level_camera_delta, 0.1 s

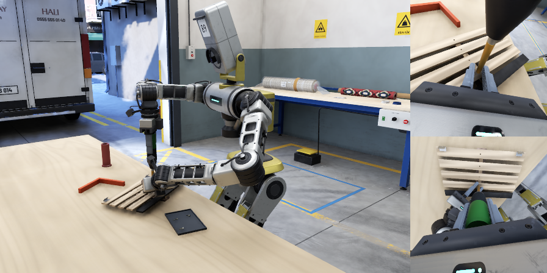R -202 349 1223, 0 100 -1, 15 0 99, 37. L -201 511 1219, -31 56 77, 93 0 37, 18. Base. Camera 1306, 0 24 97, 100 1 0

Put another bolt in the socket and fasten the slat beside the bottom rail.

R500506500500500500463 L501503500500500499500 B500500500
